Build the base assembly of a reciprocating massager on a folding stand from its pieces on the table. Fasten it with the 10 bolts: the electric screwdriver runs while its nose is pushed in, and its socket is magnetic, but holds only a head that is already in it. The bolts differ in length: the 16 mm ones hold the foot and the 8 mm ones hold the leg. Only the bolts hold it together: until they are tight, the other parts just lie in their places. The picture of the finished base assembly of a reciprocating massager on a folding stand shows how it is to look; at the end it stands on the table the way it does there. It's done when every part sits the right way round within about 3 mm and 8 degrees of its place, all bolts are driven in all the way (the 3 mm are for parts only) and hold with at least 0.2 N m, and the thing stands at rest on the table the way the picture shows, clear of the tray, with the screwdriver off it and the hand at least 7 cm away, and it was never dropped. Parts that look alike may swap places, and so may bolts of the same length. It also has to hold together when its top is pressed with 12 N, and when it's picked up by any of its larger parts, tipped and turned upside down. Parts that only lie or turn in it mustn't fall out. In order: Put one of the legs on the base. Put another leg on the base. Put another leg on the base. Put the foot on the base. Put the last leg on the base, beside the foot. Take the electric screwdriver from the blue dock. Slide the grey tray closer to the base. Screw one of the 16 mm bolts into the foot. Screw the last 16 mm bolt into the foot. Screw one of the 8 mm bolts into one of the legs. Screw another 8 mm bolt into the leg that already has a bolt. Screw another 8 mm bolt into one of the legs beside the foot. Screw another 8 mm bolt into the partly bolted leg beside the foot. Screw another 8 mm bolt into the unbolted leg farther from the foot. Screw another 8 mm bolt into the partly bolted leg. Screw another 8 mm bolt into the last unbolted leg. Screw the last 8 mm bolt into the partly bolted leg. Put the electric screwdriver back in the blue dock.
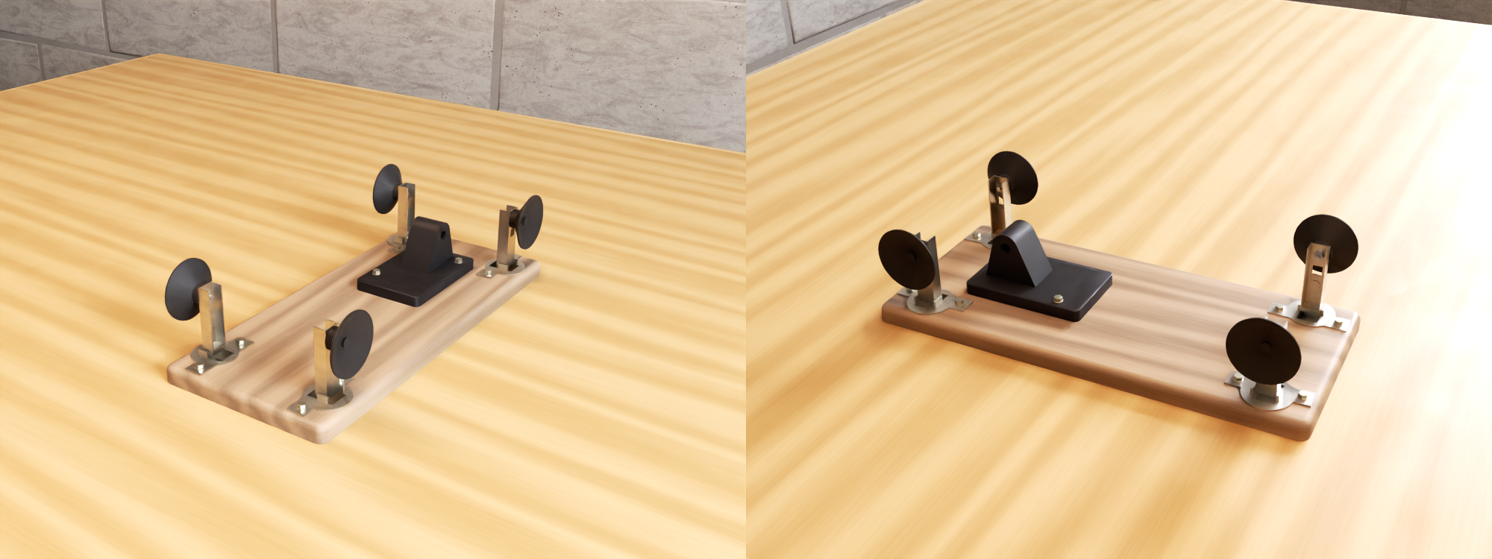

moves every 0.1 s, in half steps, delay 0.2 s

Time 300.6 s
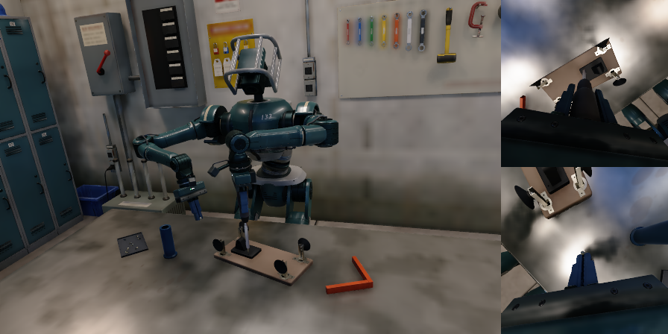C519 R439648553522594474423500436002e377592624 L483622510499600500483500598036e554573538

hold
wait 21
L498500501
L497502500
L497504500
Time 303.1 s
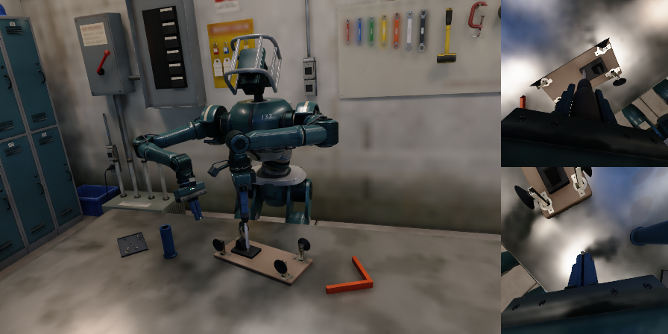C519 R439648553522594474423500436002e377592624 L483622510499600500483500598036e554573538

hold
L501502502
L501502502
L501504502
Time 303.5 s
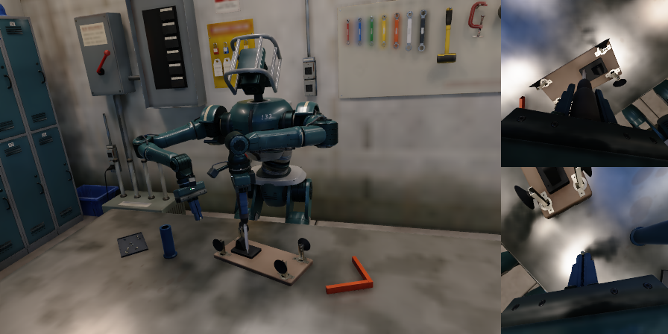C519 R439648553522594474423500436002e377592624 L483622510499600500483500598036e553573538

L500504500
L500502500
L498502501
hold
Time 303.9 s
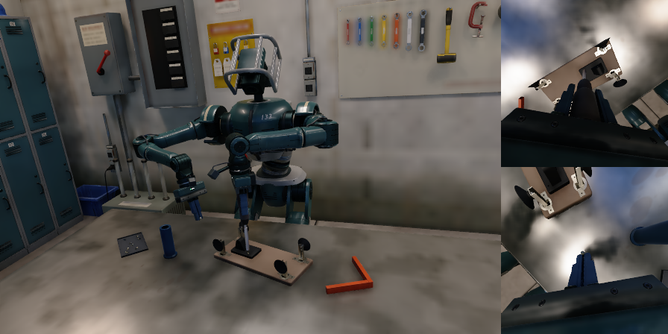C519 R439648553522594474423500436002e377592624 L483624510499600500483500598036e554574538

hold
hold
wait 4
L497502500
L496500498
